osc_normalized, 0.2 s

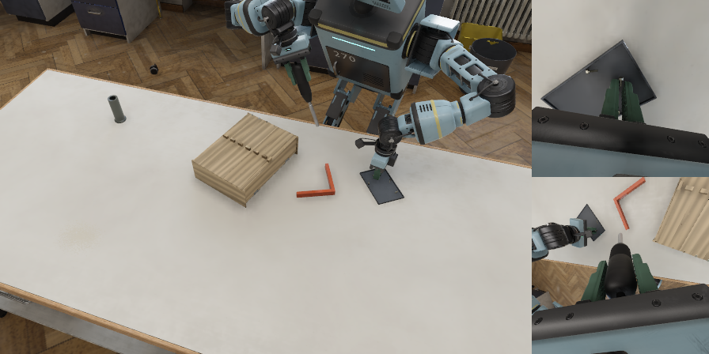R 516 -18 347, 1 42 -91, 41 -83 -38, 36. L 451 272 16, 0 0 -100, -100 -7 0, 7. Base. Camera 1454 501 1107, -54 -38 -75, -56 83 -2

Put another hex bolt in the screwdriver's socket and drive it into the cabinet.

[0.000, 0.000, 0.000, 0.000, 0.000, 0.000, 1.00, 0.003, 0.002, -0.005, 0.000, 0.000, 0.000, 0.85, 0.000, 0.000, 0.000]
